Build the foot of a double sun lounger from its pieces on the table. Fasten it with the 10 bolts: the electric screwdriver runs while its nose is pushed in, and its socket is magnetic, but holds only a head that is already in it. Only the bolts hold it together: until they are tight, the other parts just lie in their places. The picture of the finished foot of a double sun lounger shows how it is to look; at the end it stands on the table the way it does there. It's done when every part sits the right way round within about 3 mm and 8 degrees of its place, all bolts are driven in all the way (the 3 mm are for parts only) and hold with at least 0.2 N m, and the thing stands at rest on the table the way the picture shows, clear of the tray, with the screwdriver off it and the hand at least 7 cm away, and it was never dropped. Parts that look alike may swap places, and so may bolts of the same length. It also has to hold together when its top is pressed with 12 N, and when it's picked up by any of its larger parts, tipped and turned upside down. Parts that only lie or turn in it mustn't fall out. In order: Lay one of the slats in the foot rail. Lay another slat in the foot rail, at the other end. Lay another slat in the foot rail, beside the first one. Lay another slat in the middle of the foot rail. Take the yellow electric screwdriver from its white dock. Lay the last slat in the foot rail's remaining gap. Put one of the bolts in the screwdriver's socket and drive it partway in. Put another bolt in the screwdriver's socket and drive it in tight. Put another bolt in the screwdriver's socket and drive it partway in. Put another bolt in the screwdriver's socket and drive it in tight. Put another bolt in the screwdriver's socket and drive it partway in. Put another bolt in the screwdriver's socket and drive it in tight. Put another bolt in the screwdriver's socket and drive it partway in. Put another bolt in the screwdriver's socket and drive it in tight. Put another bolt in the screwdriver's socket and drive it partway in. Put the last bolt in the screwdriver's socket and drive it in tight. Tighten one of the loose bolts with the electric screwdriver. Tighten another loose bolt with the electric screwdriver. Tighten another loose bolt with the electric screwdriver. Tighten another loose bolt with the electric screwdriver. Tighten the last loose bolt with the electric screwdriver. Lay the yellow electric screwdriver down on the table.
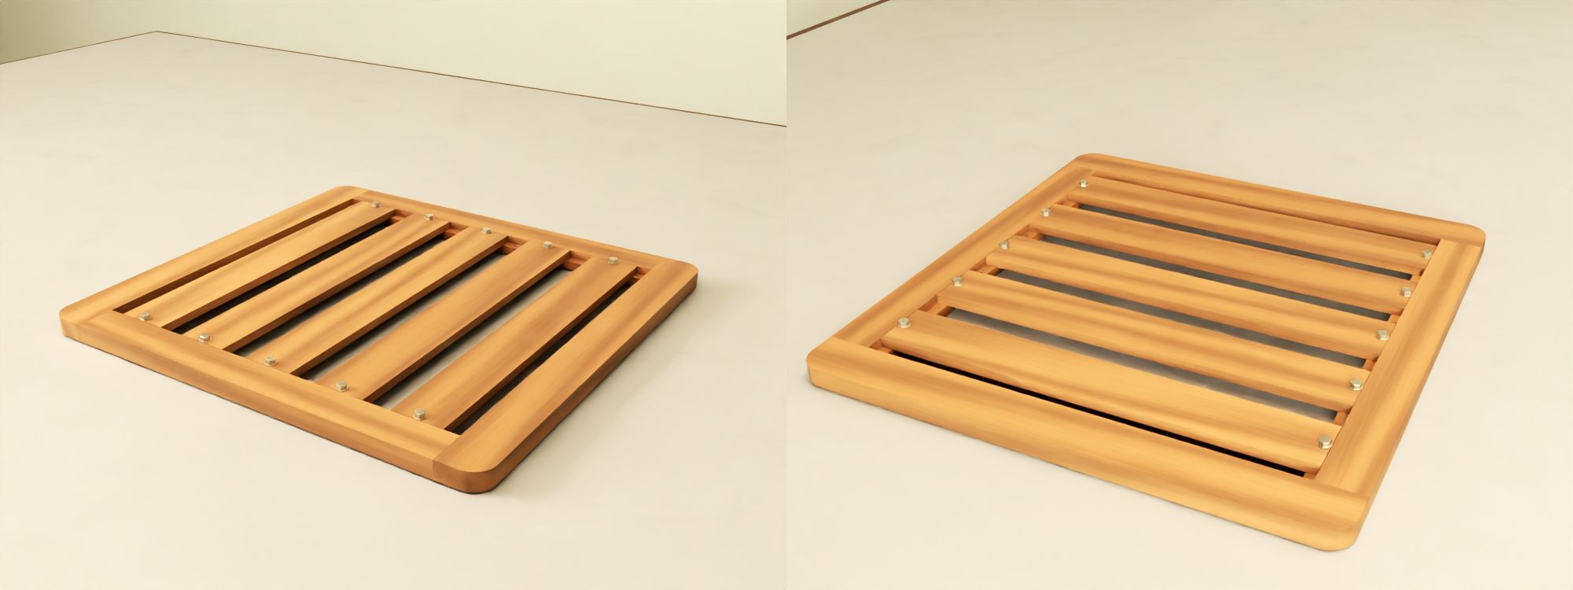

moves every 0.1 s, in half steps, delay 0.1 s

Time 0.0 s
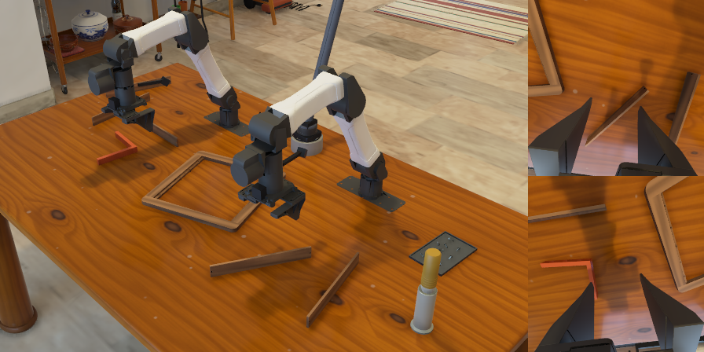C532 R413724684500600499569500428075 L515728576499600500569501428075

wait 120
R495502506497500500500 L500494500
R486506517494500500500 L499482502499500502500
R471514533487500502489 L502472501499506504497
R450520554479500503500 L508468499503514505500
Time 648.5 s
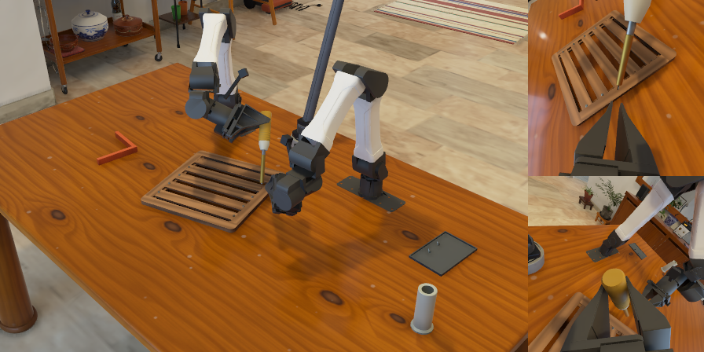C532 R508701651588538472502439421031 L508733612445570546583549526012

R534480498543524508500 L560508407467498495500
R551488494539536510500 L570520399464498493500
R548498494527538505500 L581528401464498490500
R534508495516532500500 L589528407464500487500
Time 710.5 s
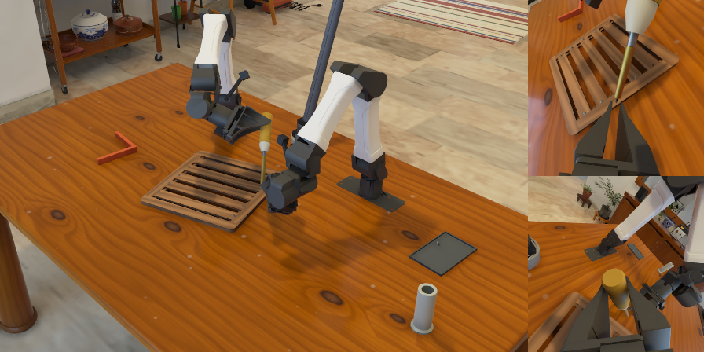C532 R507703651589535470502433426031 L505734617445567549583548527013

R474454517517504493500 L547482434480498499500
R456448523524516494500 L557498420473496498500
R436444534525532495500 L563516409466496497500
R423450549521546497500 L570528404464496493500
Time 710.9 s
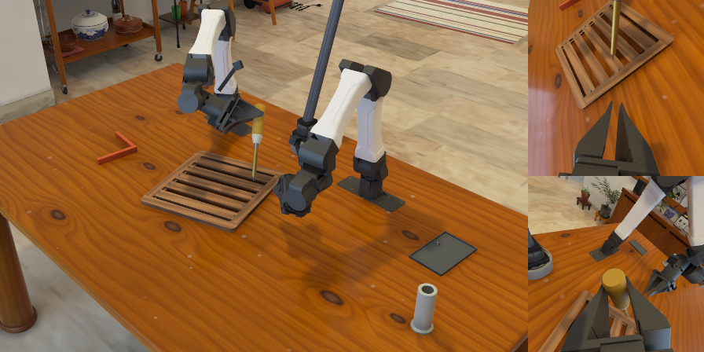C532 R501698654586539468496443418031 L513732605445574539583550522013

R416460562517558499500 L579530407464498490500
R417478571514566499500 L588530412465498488500
R423494573511570496500 L595528418469498487500
R428512573510572495500 L602524422471500485500
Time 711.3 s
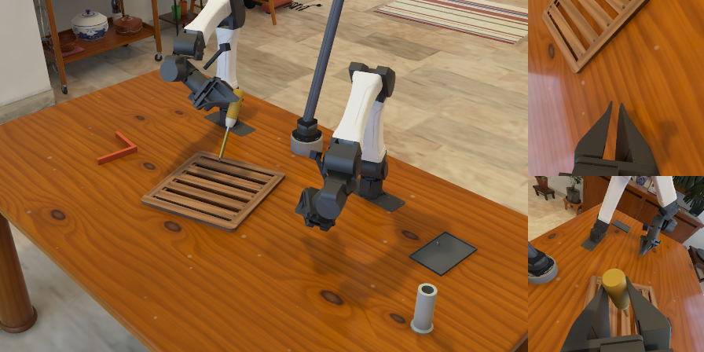C532 R484693668564547440459455421031 L530738586450585517587549511013

R437524567507570492500 L604518426473500482500
R447534555504562493500 L608512435476500479500
R460540537500548494500 L612512444479502479500
R473538522495530496500 L618512457481502476500
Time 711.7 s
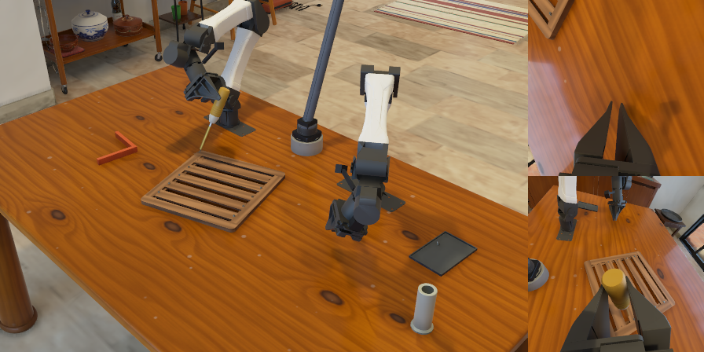C532 R473701679537550422428462442031 L550741573460592502592539503013

R486530509493514499500 L622512466484502476500
R496518502 L622510476487502475500
R500508497 L621506483490504475500
R500502494 L623502490493504475500
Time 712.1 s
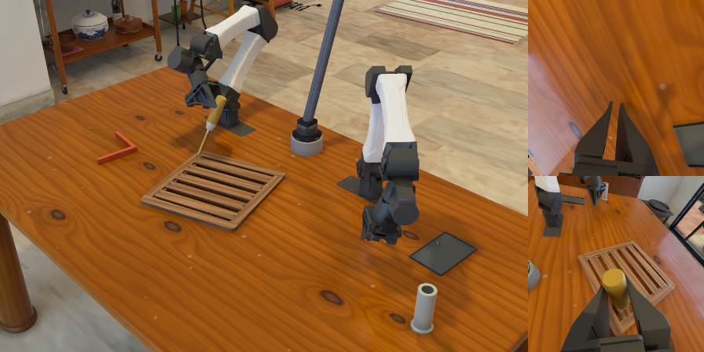C532 R472707680532550419424463447031 L572743567475597493597525499013

R498498496 L622496497495504475500
L625494506498504475500
R501492496 L627494515501504474500
R501492496 L625496524503502476500
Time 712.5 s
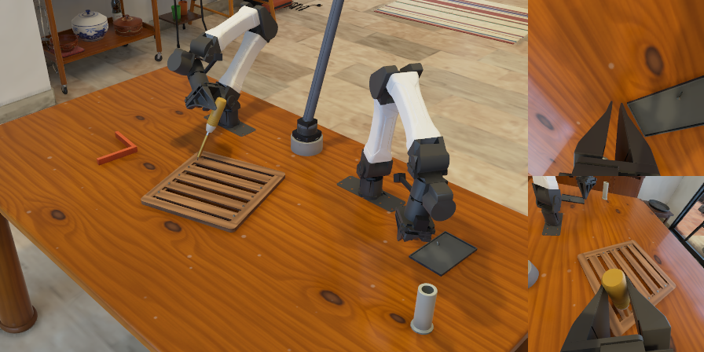C532 R471708680532550419424463447031 L596742567491599491600508496013

L617498533504502477500
L599506533506502481500
L569522528506502487500
L541532517505502491500
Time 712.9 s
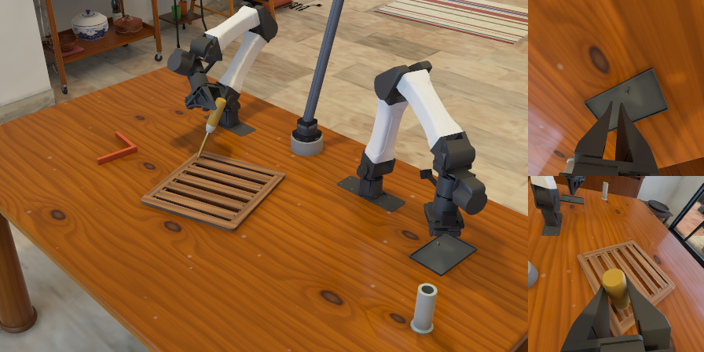C532 R471708680532549419424462447031 L614743572503600494600496495013

L519532509
L507522504
L503512500
hold
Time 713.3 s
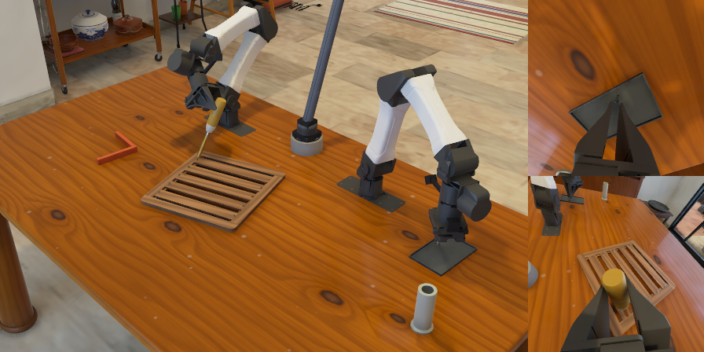C532 R471708680532549419424462447031 L616747574505600495600495494013

hold
L502502501
hold
hold
hold
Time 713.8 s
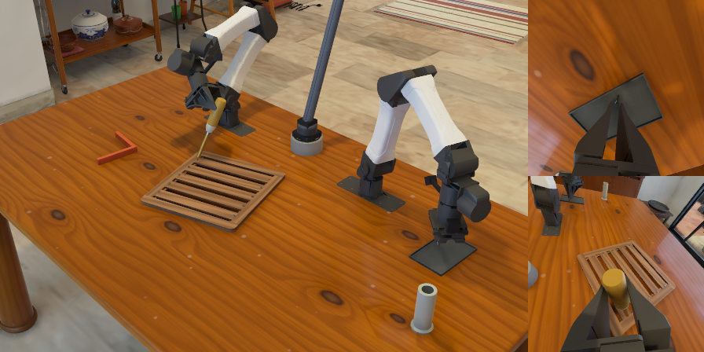C532 R471708680532549419424462447031 L616748574505600495600495494013

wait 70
R501494498498498499500 L503504500
R504498501501500496500 L503510500
R507498504504500493500 L503514500
R510500506 L504518498
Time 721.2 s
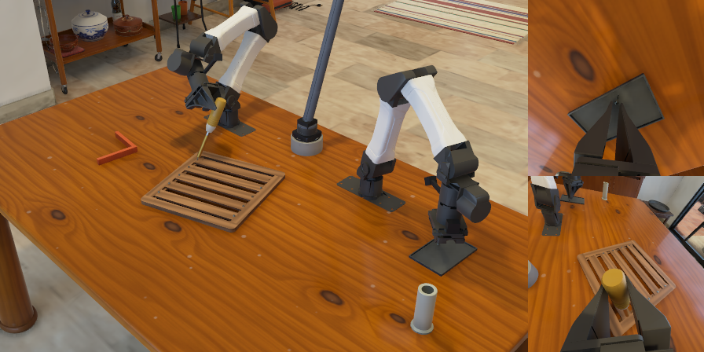C532 R472708680532550419424463447031 L616749574505600495600495494013

R509500505502500491500 L504516498
R509498505 L504512501
R499492502502498489500 L504506501498502499487
R487486497503496481500
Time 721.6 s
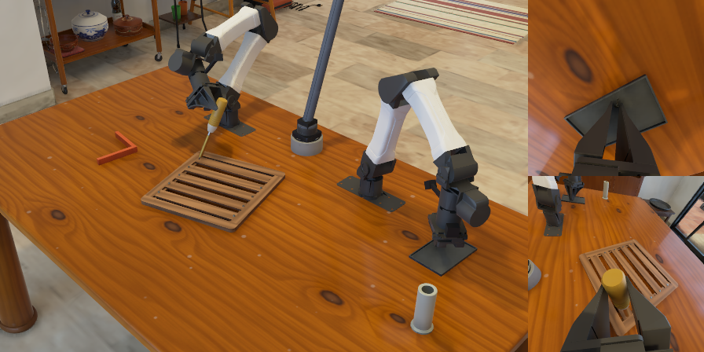C532 R472709681532550420423465447031 L617751574505600495600495494013

R475480492502494473500
R467478490502496470500
R464480490501498472500
R464482493500498473500
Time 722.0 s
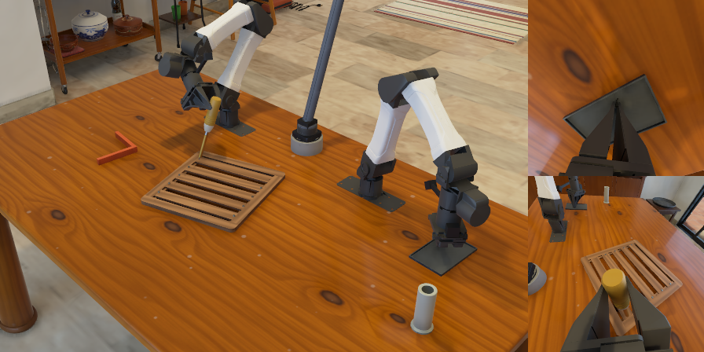C532 R467707679540548422420477444031 L617751574505600494600494494006

R464482493501498472500
R463484491500498473500
R469484499493498475500
R477484514480498480500
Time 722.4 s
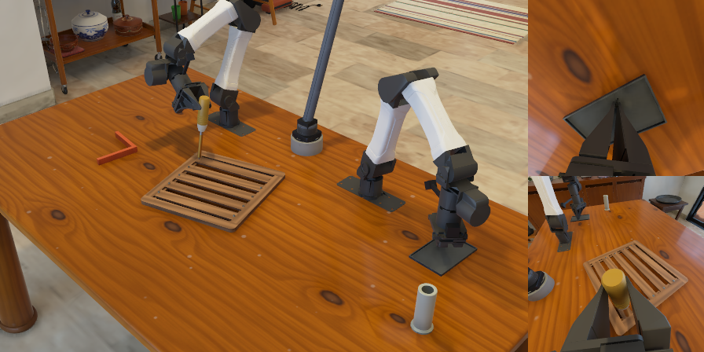C532 R459706678548545424418491443031 L617751574505600494600494494006

R484486521475500486500
R489490512480502493500
R496494502489502498500
R498498499496500499500
